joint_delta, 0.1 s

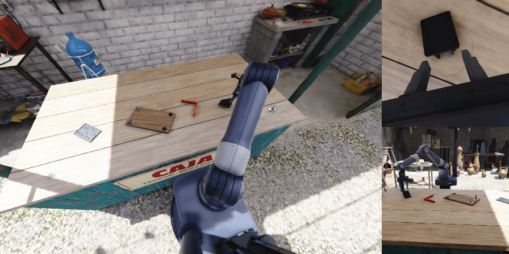R joints 40 61 51 13 66 96, 561 -363 843, 17 13 -98, 62 -78 0, 56. Torso joints 455. Base. Camera 9 130 1469, 54 -18 -82, -31 -95 0

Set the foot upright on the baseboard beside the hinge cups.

R498514505502482497500 B500500500
